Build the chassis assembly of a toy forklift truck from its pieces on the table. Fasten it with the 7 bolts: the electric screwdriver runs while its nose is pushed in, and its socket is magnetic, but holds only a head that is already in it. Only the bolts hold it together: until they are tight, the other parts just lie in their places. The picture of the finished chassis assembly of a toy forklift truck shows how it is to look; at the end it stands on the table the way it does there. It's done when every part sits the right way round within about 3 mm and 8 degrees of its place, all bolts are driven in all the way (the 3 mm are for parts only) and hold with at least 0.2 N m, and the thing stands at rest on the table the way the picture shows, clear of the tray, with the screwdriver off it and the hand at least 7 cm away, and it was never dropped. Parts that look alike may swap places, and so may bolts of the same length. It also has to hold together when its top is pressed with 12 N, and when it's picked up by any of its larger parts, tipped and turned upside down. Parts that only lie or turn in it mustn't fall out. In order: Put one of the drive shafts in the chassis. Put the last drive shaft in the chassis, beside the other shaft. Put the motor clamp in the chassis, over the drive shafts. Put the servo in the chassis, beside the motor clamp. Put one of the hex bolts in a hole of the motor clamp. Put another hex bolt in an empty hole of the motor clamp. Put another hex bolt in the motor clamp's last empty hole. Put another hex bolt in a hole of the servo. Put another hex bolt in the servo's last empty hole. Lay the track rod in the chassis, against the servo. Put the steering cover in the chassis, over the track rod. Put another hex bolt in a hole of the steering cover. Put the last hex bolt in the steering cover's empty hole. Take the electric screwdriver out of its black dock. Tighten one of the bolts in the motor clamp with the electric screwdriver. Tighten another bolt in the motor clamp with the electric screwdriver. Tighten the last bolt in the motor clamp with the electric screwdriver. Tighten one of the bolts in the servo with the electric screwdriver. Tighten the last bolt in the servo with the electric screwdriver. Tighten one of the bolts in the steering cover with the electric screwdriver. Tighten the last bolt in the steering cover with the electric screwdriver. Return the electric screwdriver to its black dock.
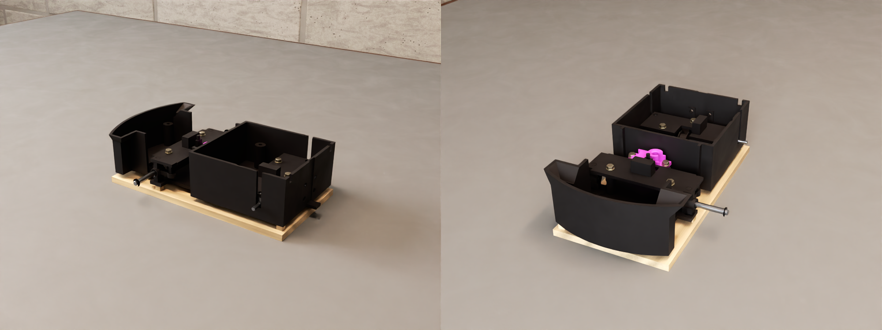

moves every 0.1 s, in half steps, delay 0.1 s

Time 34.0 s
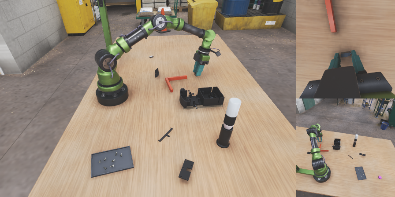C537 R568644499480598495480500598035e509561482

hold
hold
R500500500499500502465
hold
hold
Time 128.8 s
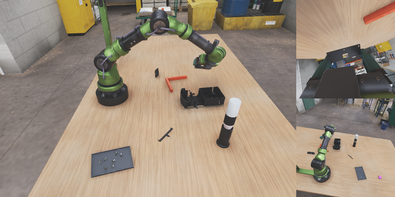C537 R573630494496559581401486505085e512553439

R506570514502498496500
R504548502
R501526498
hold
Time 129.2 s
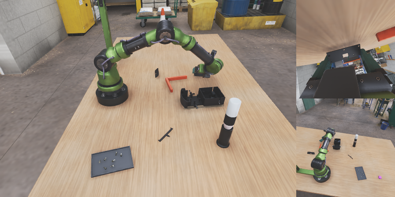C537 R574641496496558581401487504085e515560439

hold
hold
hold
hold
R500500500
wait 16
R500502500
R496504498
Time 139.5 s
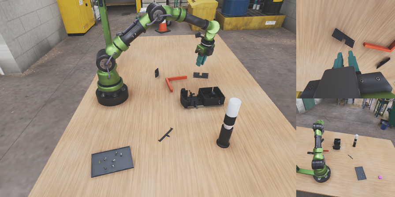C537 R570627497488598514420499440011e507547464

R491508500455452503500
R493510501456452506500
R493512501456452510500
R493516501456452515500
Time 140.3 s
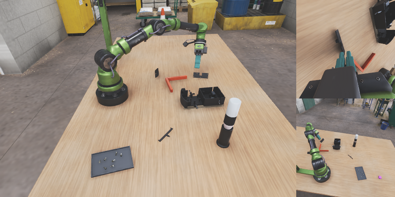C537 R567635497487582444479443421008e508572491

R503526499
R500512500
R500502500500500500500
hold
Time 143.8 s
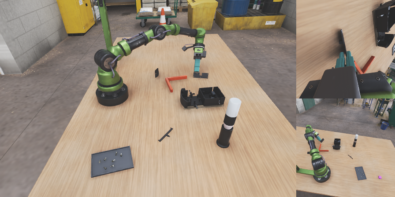C537 R567640496487580441483440422008e509576492

R500510491
R499506493
R498506495
hold
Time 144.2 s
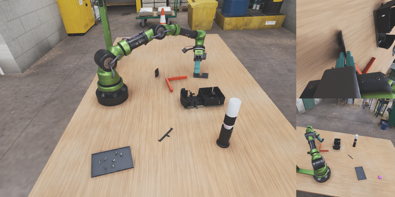C537 R567642494487580441483440422008e509575491

hold
hold
R500500500500500500492
hold
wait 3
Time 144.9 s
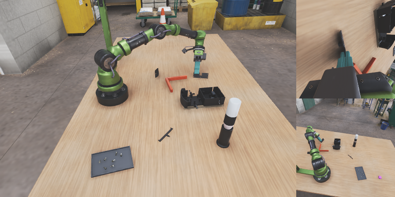C537 R567642494487580441483440422003e509574491

hold
hold
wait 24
R500494500
R500488500
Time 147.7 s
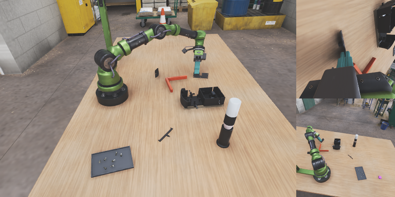C537 R567641494487580441482440422003e509574491

R501482498503500499500
R502478496507500499500
R506478489518500496500
R506486480531500494500
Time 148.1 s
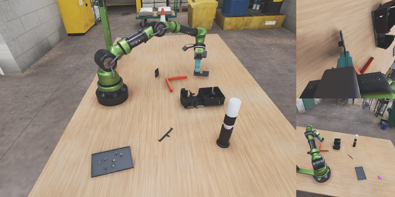C537 R568637493489584447482445418003e508567489

R505494473546500491500
R504498471556500489500
R507500470564500487500
R508504468567500486500e488434374
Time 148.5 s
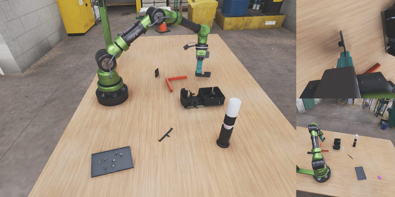C537 R569637487496598483479482404003e506548470

R509504466567500486500
R510502464567500486500
R510502464562500486500
R510506469552500487500
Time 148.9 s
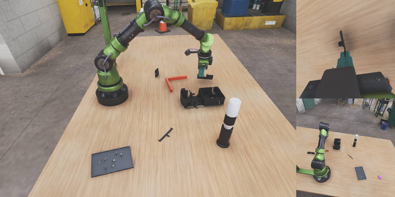C537 R570637480505597525479526406003e504542449

R507514479534500491500
R504516488518500496500
R500512496
hold
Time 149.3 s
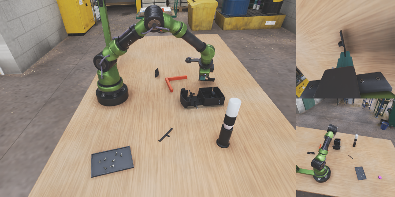C537 R571640477510588546481547414003e504545431

hold
hold
R501500498
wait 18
R499502502
R499506502
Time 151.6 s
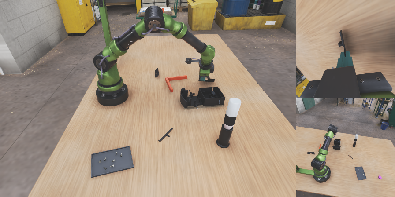C537 R571640476510588546481547414003e504545431

R499508502
R500506500
R500502500500500500515
R500502500
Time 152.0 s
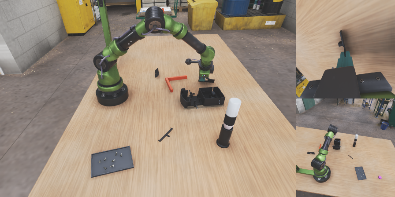C537 R571641477510588546481547414003e505546431

hold
hold
hold
hold
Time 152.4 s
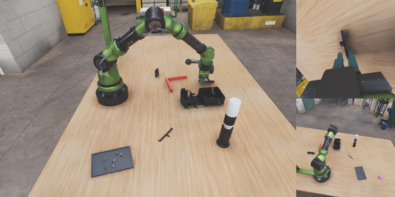C537 R571642477510588546481547414018e505546431

R501502498
R498508495
R498512492
R498512492
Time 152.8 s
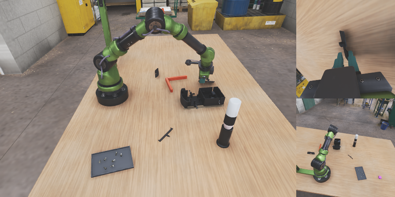C537 R571643476510588546481547414018e505546431

R497508489
R496502486
R497500485
R497500485
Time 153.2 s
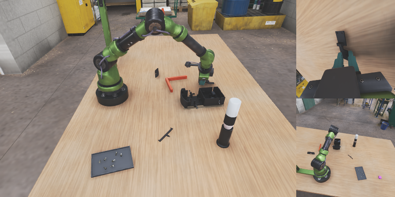C537 R570644473510588546481547414018e505547429

R497500489
hold
R498500499
hold
hold
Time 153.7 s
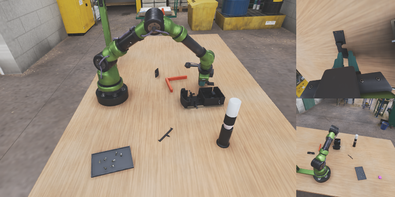C537 R570644472510588546481547414018e504546428

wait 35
R502484501497500501500
R506464501493500501500
R517462502477500506500
R528474506459500510512
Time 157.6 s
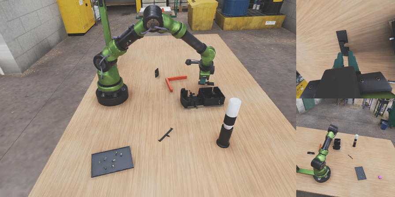C537 R571639472508592539480540410018e503543434

R537488506449500511500
R539504503447502510500
R530518503460502508500
R520526504475500505500
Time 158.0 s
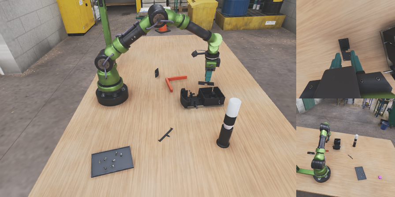C537 R578638473502600507478508403030e508546450

R511522501
R504510502496500500500
hold
hold
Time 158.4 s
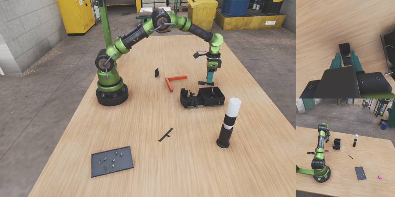C537 R580641473500600499478499403030e511552456

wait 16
R498502499
R498510499
R496516498
R496516498
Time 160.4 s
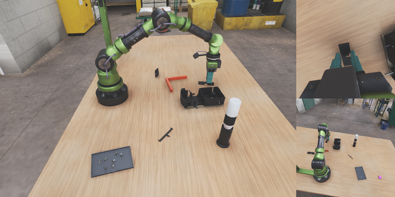C537 R580642473500600499478500402030e511552456

R500510500
R500508500
hold
R500502500
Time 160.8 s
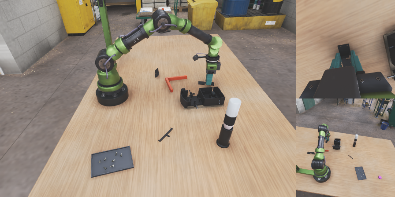C537 R580645473500600499478499403030e512553456

hold
R500500500500500500470
hold
hold
hold
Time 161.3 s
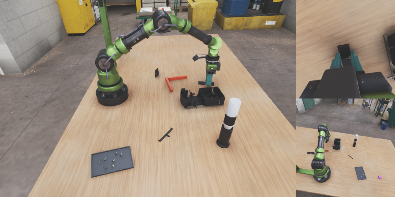C537 R580645473500600499478500403017e512553456

hold
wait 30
R500494500
R498488499
R499478497500502500500
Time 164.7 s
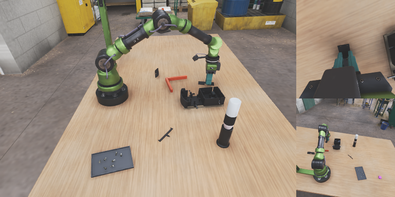C537 R580644473500600499478500403017e512552456

R501470494500506500500
R501458480500518500500
R499450463500534500500
R498448440502550501500
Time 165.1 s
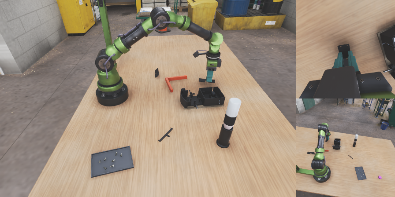C537 R580638471500600499472500404017e510549455

R496454423500560500500
R493464419500564500500
R491472420500564500500
R487478423500566500500
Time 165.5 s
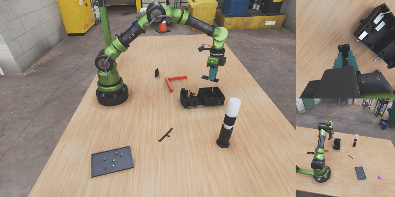C537 R579628454501600500431500428017e505542450

R487482423500566500500
R490490425500564500500
R491498427499560502500
R494514440500550500500
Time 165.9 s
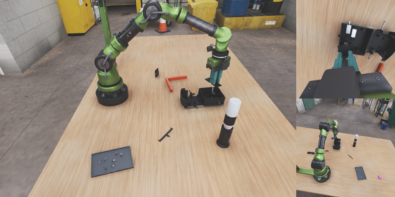C537 R576625439501600500407500463017e503540447

R496524452500538500500
R498528474500522500500
R498524490e505506491
R498514499498502499500
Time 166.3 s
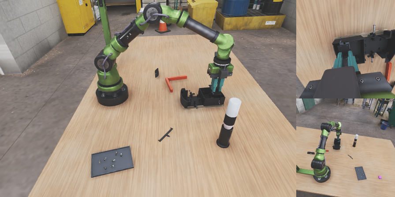C537 R575629429500600500400500492017e504542444

hold
hold
hold
hold
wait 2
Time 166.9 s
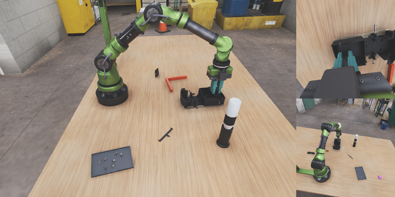C537 R575630429500600499400500492017e505542443

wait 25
R501504498
R503506499
R500506500
R499502502
R499502502
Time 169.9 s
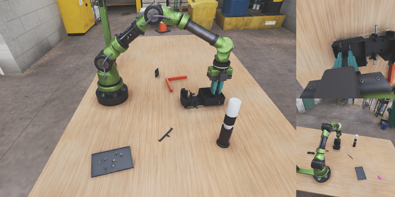C537 R575631429500600499400500492017e505543443

hold
R500502500
hold
hold
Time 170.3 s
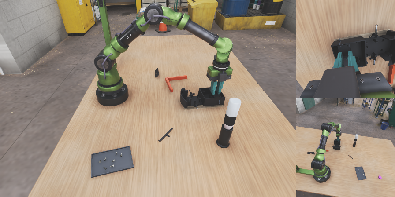C537 R575632429500600499400500492017e505543443

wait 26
R500502500
R502508501
R500514500
R500518500
R498518499
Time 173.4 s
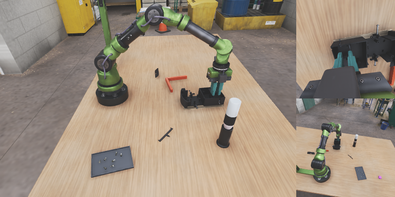C537 R575634429500600499400500492017e506544443

R498514499
R500510500
R500508500
R500506500
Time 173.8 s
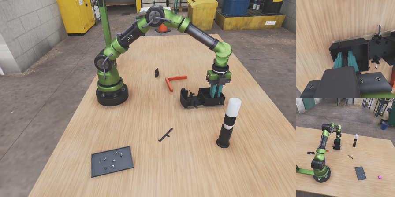C537 R575637429500600499400500492017e506545443

R500504500
R500504500
R502504501
R500504500
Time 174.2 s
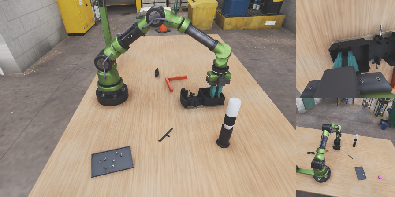C537 R575638429501600499400500492017e507545443

hold
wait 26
R500502500498500499515
R500502500498500499506
hold
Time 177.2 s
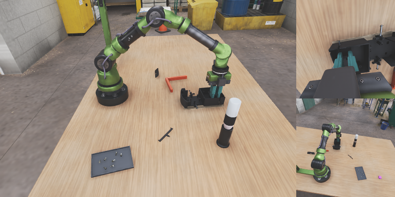C537 R575638429501600499400501493017e507545443

hold
hold
hold
hold
hold
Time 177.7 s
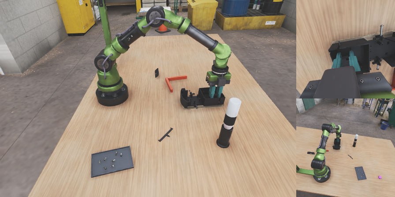C537 R575638429501600499400501492023e507545443

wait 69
R500488500
R497462501
R491436491
R481420472497500501500
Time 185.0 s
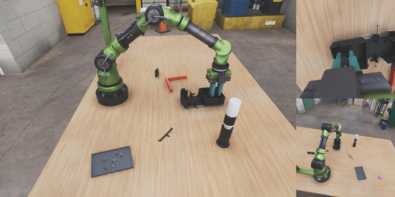C537 R574630429501600499400501492023e504542444

R470420450496502503524
R462434432495502502500
R454448416493502501500
R446456410493502501500
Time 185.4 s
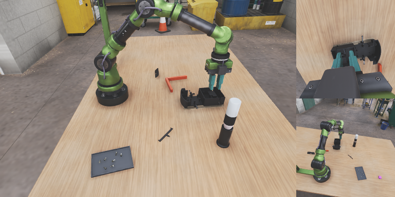C537 R567616415501600495400500494035e496534441

R443464411493502501500
R444472409493502501500
R443480406492502502500
R441482407492502502500
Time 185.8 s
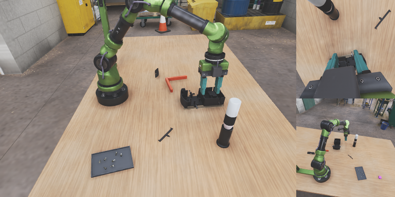C537 R556610398500600490400500495047e490530437

R439484411491502500500
R440484413491502500500
R440486413491504500500
R435490413491504500500
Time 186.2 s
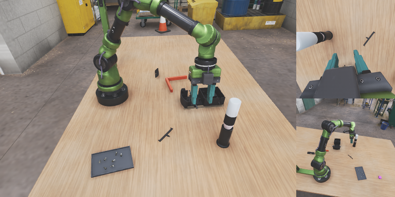C537 R541606376500599483400499497047e483527432

R433496414490502502500
R435500418490502502500
R435504418493502501500
R433502414493502501500
